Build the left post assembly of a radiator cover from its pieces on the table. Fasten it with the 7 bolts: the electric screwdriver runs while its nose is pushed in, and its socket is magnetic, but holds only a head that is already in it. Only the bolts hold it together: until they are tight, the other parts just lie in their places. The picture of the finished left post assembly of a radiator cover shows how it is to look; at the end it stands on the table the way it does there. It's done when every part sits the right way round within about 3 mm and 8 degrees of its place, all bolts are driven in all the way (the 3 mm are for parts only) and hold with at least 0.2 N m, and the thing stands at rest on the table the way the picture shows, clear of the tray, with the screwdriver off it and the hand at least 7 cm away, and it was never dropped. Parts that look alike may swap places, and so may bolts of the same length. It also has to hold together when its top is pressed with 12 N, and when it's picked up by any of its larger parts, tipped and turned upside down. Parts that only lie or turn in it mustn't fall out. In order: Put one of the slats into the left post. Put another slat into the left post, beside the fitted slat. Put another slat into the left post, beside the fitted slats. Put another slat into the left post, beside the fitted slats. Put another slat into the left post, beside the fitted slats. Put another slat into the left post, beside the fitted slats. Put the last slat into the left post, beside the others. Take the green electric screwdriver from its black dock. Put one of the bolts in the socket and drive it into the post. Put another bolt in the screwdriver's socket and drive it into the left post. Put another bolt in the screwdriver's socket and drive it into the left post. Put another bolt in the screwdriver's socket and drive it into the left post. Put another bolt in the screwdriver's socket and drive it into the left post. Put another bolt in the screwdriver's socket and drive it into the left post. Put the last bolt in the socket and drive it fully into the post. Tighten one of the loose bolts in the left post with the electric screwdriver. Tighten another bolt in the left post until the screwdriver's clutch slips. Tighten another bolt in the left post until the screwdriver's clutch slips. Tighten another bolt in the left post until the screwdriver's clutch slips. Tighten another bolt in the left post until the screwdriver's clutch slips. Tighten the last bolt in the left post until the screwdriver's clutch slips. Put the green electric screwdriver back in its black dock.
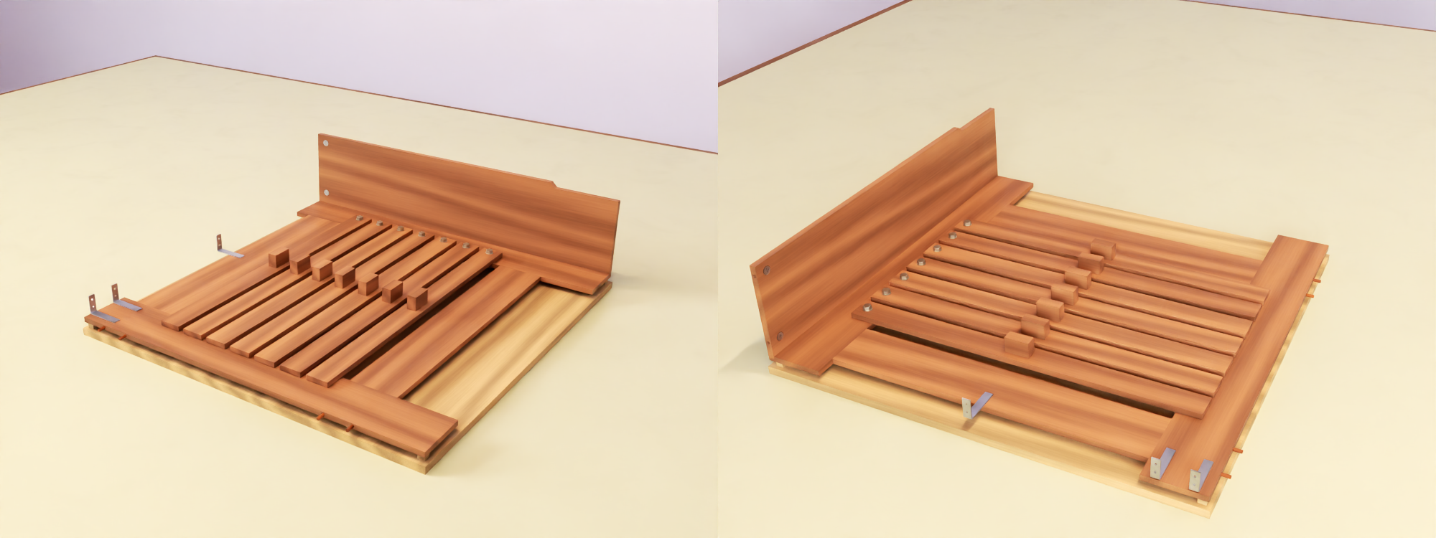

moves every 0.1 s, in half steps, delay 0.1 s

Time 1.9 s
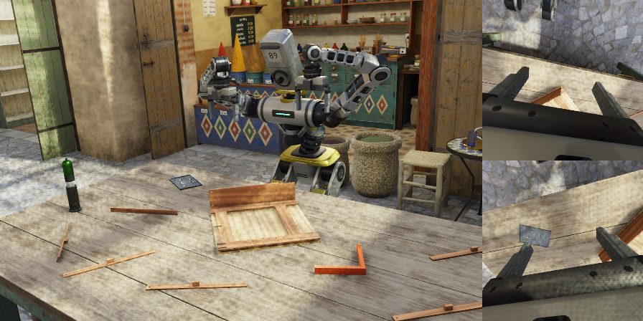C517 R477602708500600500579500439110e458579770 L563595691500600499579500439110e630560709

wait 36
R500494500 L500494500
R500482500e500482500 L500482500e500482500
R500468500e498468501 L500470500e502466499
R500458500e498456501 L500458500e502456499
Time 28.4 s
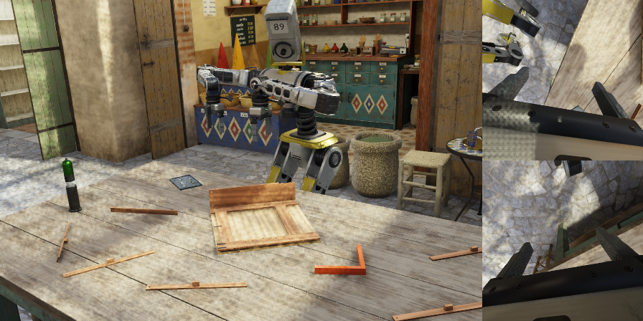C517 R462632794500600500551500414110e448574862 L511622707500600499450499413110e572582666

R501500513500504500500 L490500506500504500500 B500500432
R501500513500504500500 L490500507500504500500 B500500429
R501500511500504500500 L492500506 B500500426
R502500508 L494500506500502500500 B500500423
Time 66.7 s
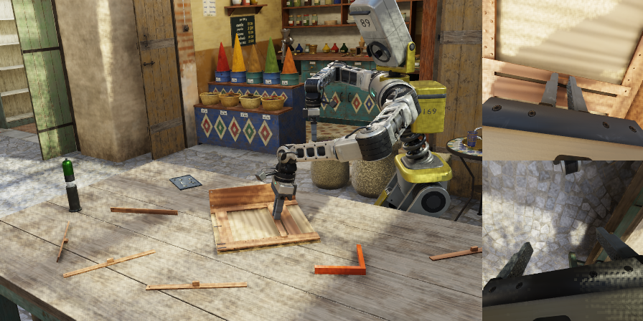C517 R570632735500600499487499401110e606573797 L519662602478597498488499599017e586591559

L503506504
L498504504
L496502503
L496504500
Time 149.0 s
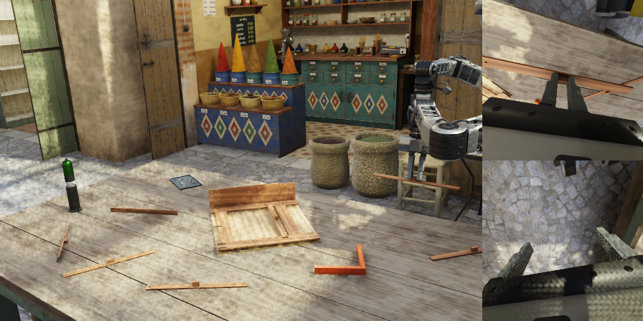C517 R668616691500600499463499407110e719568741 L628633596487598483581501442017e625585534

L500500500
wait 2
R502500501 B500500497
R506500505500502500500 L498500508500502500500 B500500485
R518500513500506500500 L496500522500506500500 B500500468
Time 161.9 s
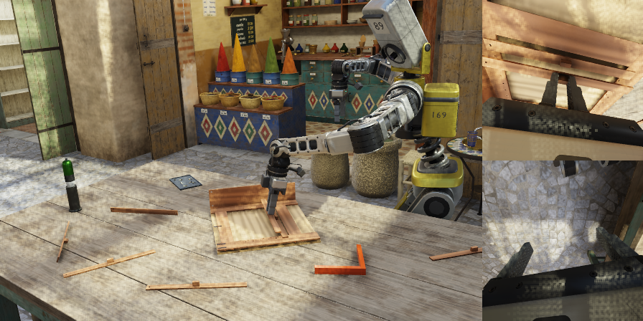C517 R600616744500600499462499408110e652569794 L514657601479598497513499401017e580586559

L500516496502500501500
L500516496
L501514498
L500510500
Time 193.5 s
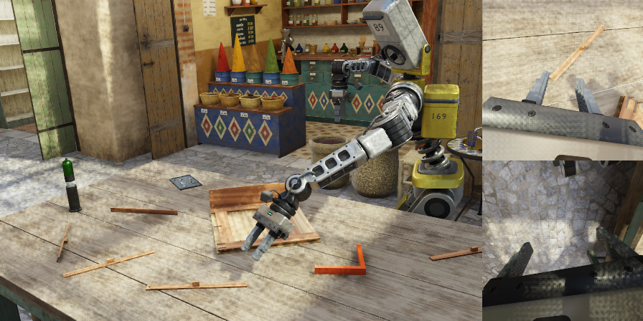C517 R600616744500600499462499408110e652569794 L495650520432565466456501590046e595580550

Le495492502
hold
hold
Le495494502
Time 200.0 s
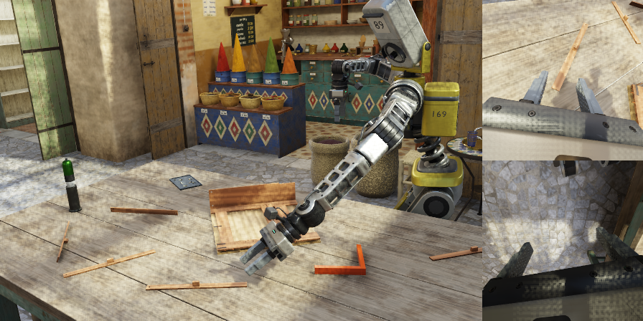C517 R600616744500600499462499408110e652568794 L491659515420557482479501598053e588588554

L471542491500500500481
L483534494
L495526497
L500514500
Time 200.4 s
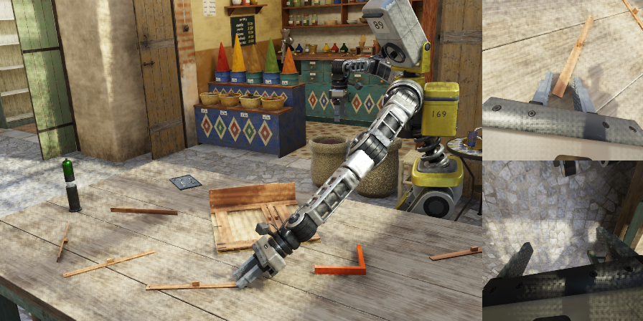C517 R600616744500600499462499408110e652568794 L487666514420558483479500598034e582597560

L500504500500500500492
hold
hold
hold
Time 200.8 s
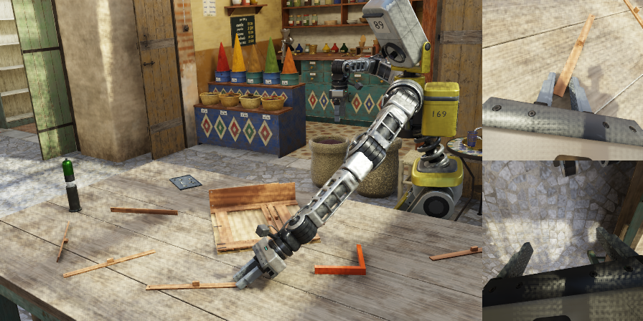C517 R600616744500600499462499408110e652568794 L487666514420557483479500598026e581599561

L500504500498500499496
hold
hold
L500504500501500498497
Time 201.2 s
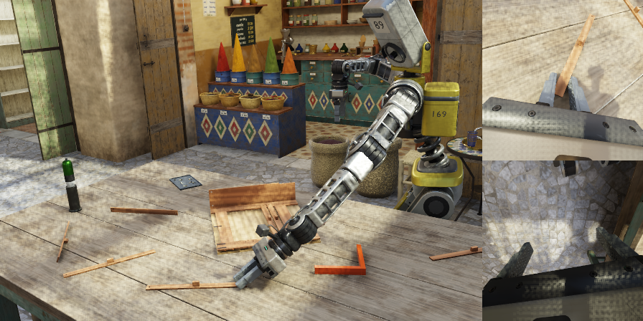C517 R600616744500600499462499408110e652568794 L487666514420557483479501598022e581599561

hold
hold
L500504500500500500497
L500504500500500500497
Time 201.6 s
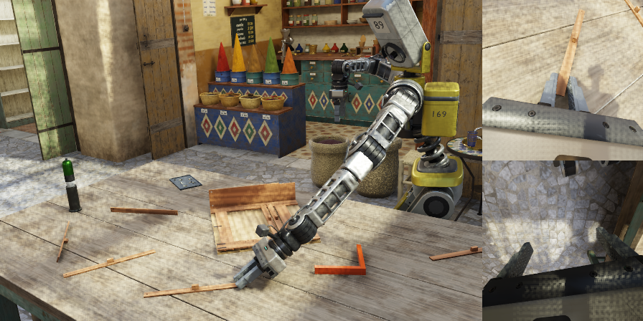C517 R600616744500600499462499408110e652568794 L487666514420557483479500598018e581599561

hold
L500504500498500499493
hold
hold
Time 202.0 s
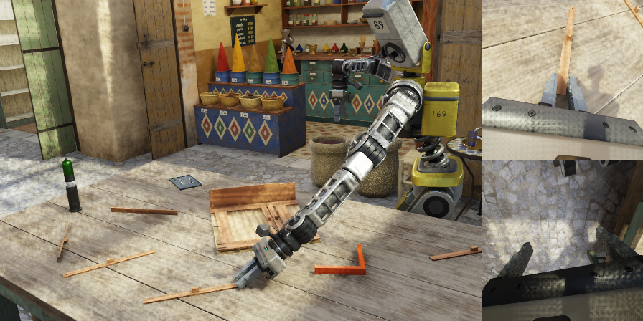C517 R600616744500600499462499408110e652568794 L487666514420557483479501598018e581599561

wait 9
L504504502
L518504513500500500500
L531502528
L531500532
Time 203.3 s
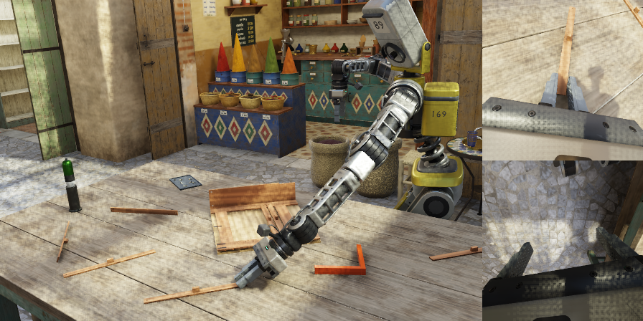C517 R600616744500600499462499408110e652568794 L488666514420557482479501598017e583597558

L522498528
L520498523
L518496522
L518496522
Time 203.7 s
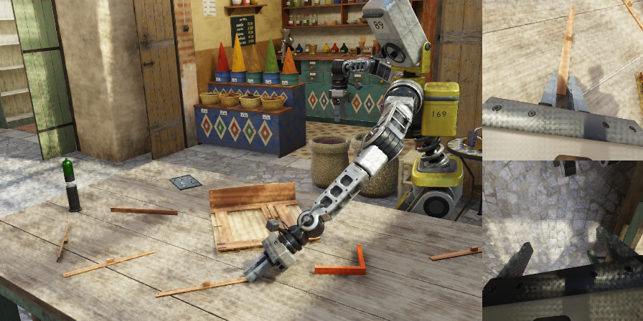C517 R600616744500600499462499408110e652568794 L494666520420557483479500598017e591591553

L516498523
L513500519500500500500
L514500513
L515496505
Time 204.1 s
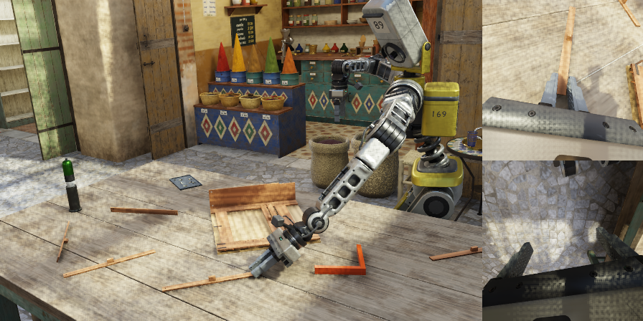C517 R600616744500600499462499408110e652568794 L497666525420557483480500598017e591585552

L514494504e483468508
Re500500500 L511502514e474470512
L510506522
L513506519
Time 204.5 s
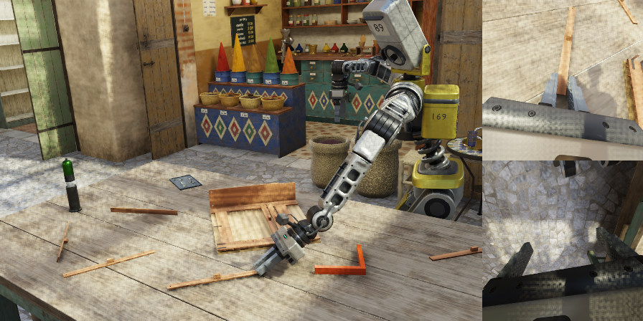C517 R600616744500600499462499408110e652569794 L500665527420557484480500598017e588578553

L523508522
L531498532e464456525
L539500536
L533504529
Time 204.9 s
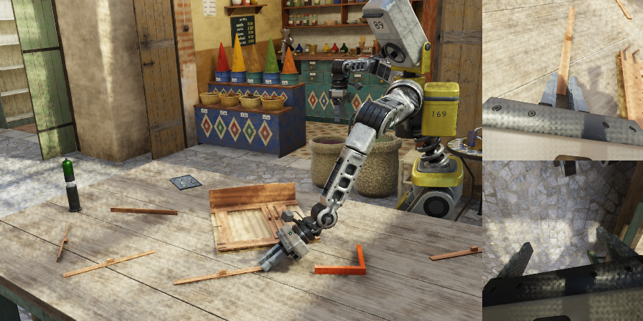C517 R600616744500600499462499408110e652567794 L506666534420557484480500598017e580569558

L519504516
hold
L502500501
hold
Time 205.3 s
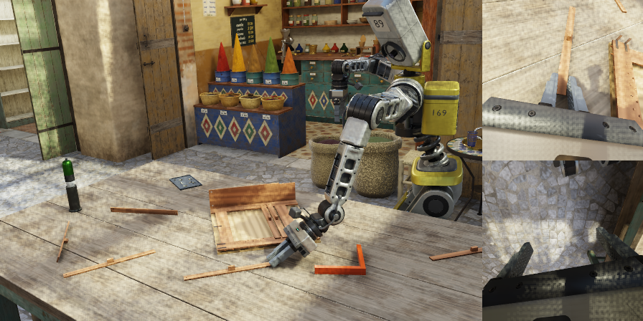C517 R600616744500600499462499408110e652568794 L510666537420557484480500598017e579568559

hold
hold
Le489498508
L500500500500500500523
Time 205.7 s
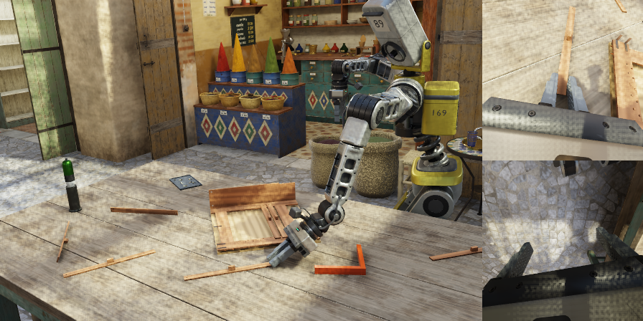C517 R600616744500600499462499408110e652568794 L510666537420557484480500598017e579568559

L499496502
L500488500
L500472500
L499458502
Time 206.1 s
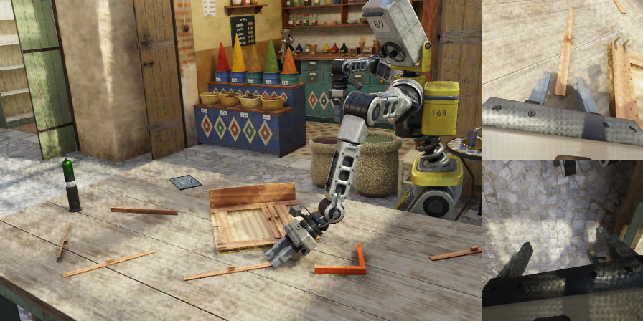C517 R600616744500600499462499408110e652568794 L510664537420558484480500598040e577567561

L498454499
L499460497
L500478500
L500494500
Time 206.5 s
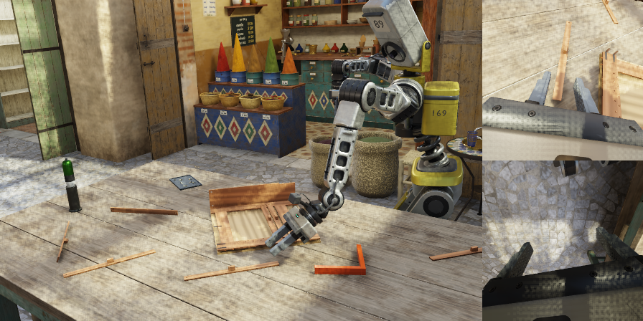C517 R600616744500600499462499408110e652568794 L510655537420557484480500598040e575558565

hold
hold
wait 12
L498492504
L496472509e483474527
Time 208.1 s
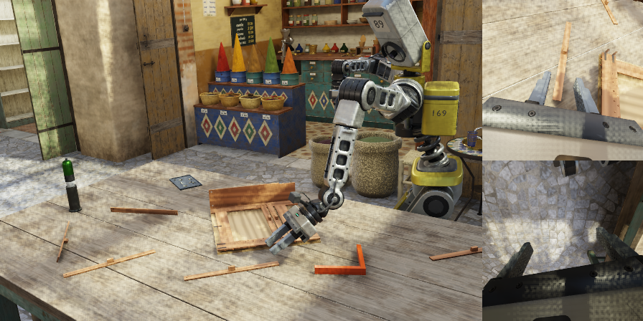C517 R600616744500600499462499408110e652568794 L510655537420558484480500598040e575557566

L490462526501500494500e470456550
L483466556502500481500e460446576
L475476581506500472500
L471486590505500469500
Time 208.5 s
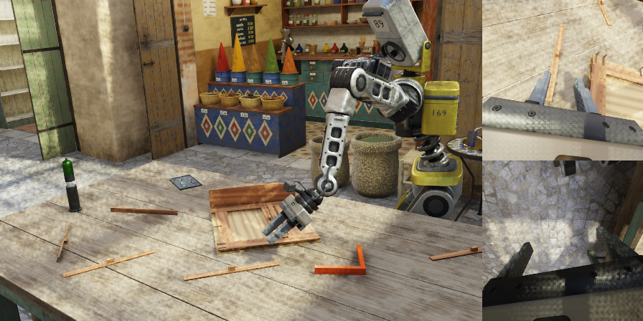C517 R600616744500600499462499408110e652568794 L507648546426565485480500598040e568546580

L470492592505500469500
L469494594507500470500
L470492597508500468500
L478492600506500468500
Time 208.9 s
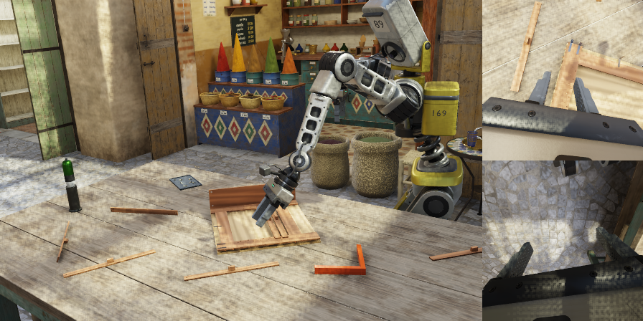C517 R600616744500600499462499408110e652568794 L500646567443581488480500598040e566539589

L489492599506500468500e507498486
L501492598507500466500
L514490593508500468500e508516468
L532488592506500472500e507512475
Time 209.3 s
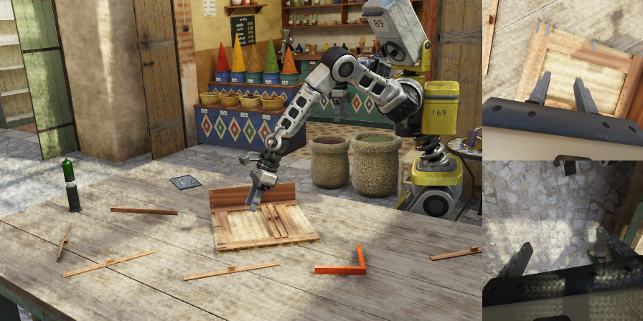C517 R600616744500600499462499408110e652568794 L498644586462592491479501598040e567539587

L544484589505500480500e508502484
L554484587505500485500e509496491
L562488584504500486500e508500488
L567490578503500488500e508504484
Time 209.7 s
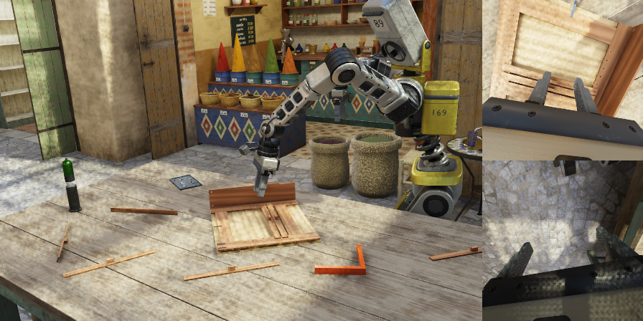C517 R600616744500600499462499408110e652568794 L507641606477597495479500598040e569540584

L573490571502500490500e507496494
L577490567502502490500e505496498
L577490567502502490500e503496504
L577492567502500490500e496502505
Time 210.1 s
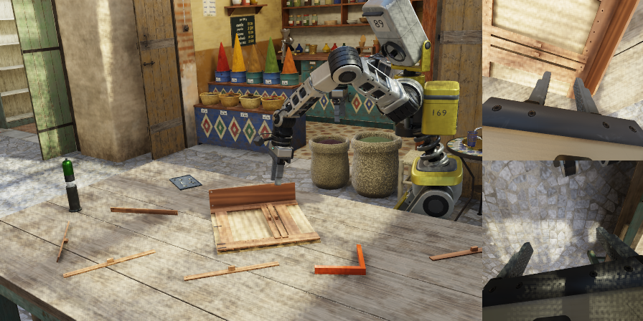C517 R600616744500600499462499408110e652568794 L523638622484599496480500598040e570539582

L579492568502500490500
L582492565503500488500e490504511
L584490566503500488500e487512509
L582488565502500490500e482512516
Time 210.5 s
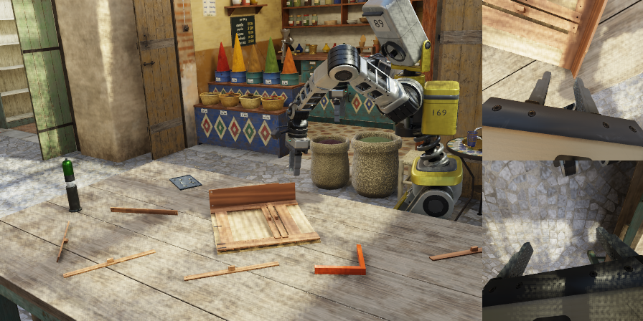C517 R600616744500600499462499408110e652568794 L540636637491600498480500598040e569539585

L575480561502500490500e481512518
L565466555502500490500
L548454540
L522444519502500496500
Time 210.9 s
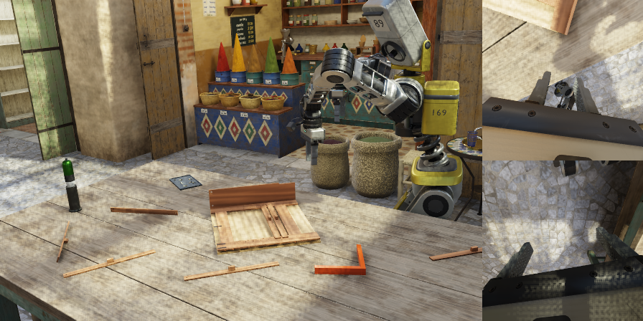C517 R600616744500600499462499408110e652567794 L557631650498600499480500598040e566540589

L507452503
L501476498
hold
hold
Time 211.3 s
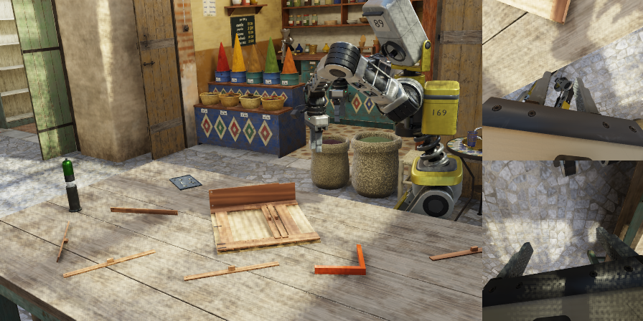C517 R600616744500600499462499408110e652568794 L560622652499600500480500598040e569536588

hold
hold
hold
L496500498500498500500
L494498493499494502500
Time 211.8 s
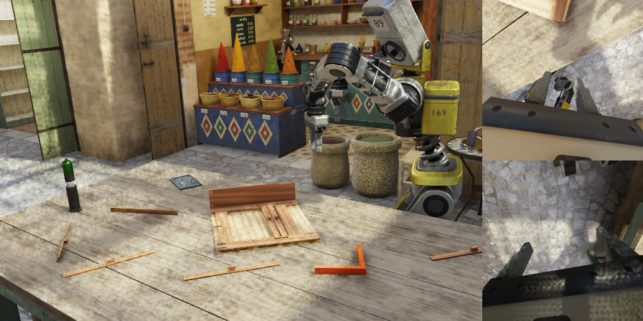C517 R600616744500600499462499408110e652568794 L560622652499600500479500598040e569536587

L489494486499490502500
L486490478498486504500
L482490472500482504500
L480488467500478504500
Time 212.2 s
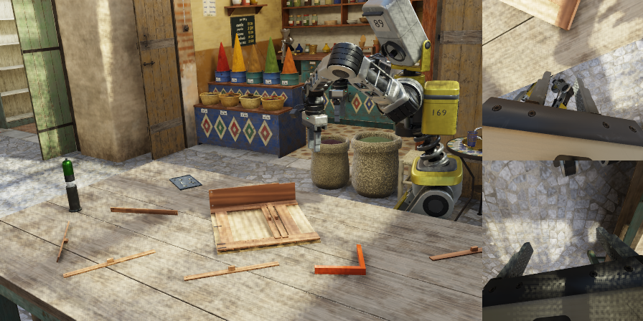C517 R600616744500600499462499408110e652568794 L557620649497600499471500596040e571536585

L478486461499474506500e526500468
L476486456499470506500
L478486452502468505500e534506461
L482486449503464504500
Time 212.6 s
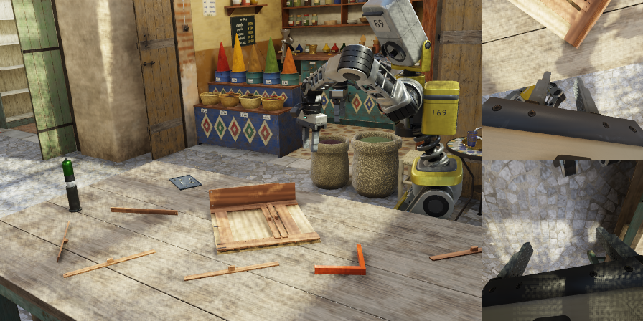C517 R600616744500600499462499408110e652568794 L552618640493600499452497587040e576538577

L484488449505462503500e536516455
L488492450505460503500
L492496452506460501500
L496500456510460498500e534538456
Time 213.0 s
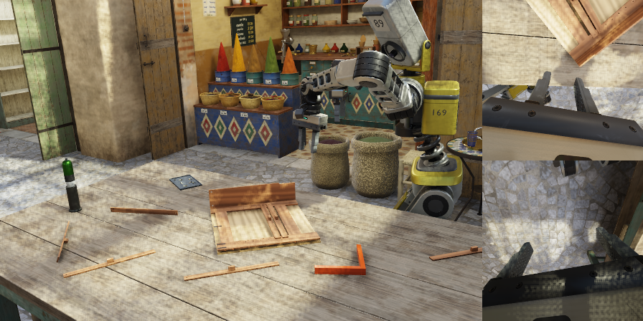C517 R600616744500600499462499408110e652568794 L549615627492600502426492566040e586544564

L501504461511460496500
L505508469511462494500
L507514479512464493500e520558467
L510518489511466490500e513564473
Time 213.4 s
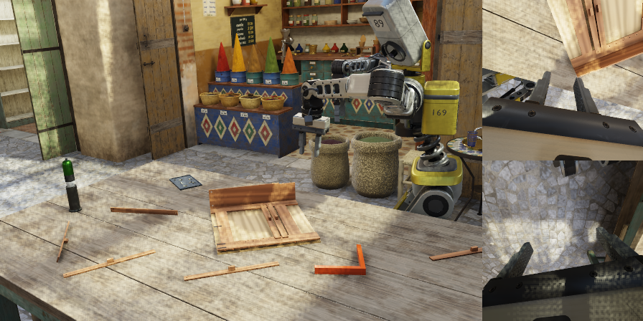C517 R600616744500600499462499408110e652568794 L550617620494599510409491541040e593555555

L512520499512470488500e505566480
L513520510512474488500e498566486
L513520519510478487500e488566492
L513520528510482487500e479566501
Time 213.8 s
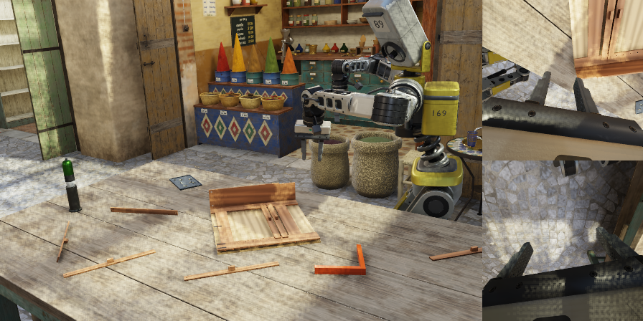C517 R600616744500600499462499408110e652568794 L552621622499598518403495522040e593566552

L514518537508486488500
L515516543505490489500e466558515
L513512543502494490500e463542522
Re500504500 L514508546502496492500e459534527
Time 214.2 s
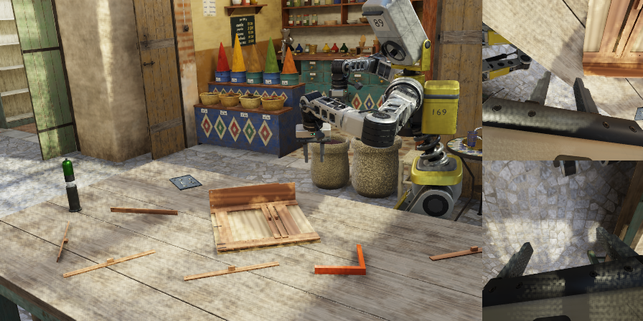C517 R600616744500600499462499408110e652567794 L555624630506597523401503512040e587580554

L513506548499498493500e454532532
L512498545496500494500e450524536
L511496543493502497500e451512539
L509498537491502500500e455506541
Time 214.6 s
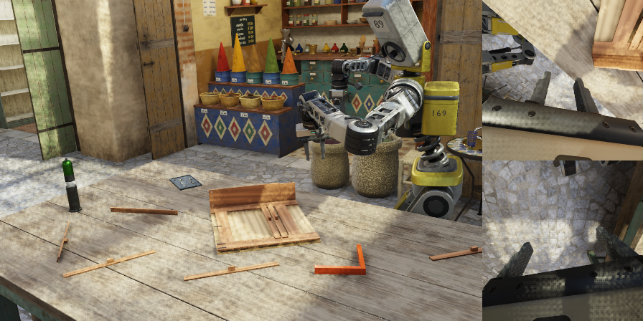C517 R600616744500600499462499408110e652568794 L558626640511597522401508511040e577587561

L508496535490502502500e458496538
L507496528489502504500e463494538
L504494524489502506500e465488537
L503494521489502506500
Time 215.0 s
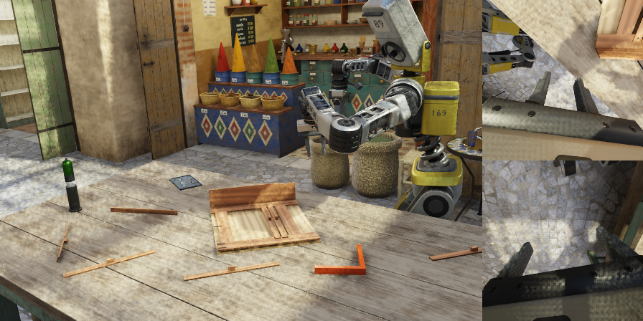C517 R600616744500600499462499408110e652568794 L559624647509599513401507512040e568587569

L503492517488502507500e471484533
L502494514489502508500
L499494511492502507500e483480523
L499494506493500506500
